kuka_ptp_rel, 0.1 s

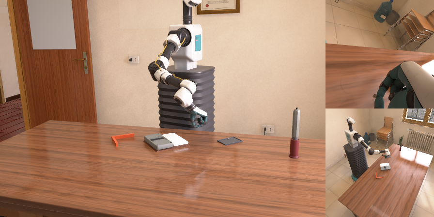R joints 2 59 70 98 -76 -86, 341 -530 72, 1 0 -100, 49 87 1, 0, tips 18 39 106, 19 52 108, 7 44 66, -10 42 58, -21 41 53. Torso joints 405. Base. Camera 1175 -2133 653, -54 81 -25, 84 54 -4

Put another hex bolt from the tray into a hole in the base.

PTP_REL {A1 0.46, A2 0.15, A3 -1.24, A4 0.19, A5 -2.63, A6 -3.91}
